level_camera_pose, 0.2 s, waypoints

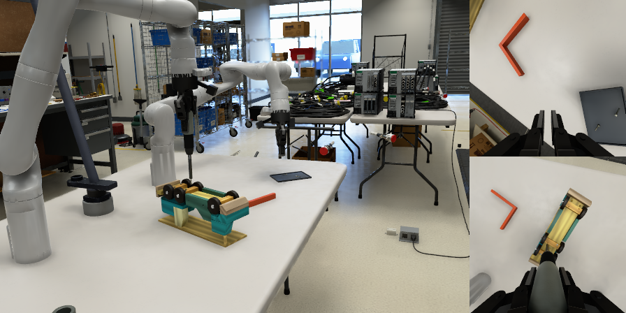R -149 195 1232, -1 100 0, -23 0 -97, 35. L 166 364 1570, -1 95 -32, -6 32 95, 10. Camera 509, -1 24 97, 100 4 0
R463549558499600500477500403035 L541591643499595468494532595010

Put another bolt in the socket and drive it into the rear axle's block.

R463549558499600500477500403025 L550595652506598482510518598010
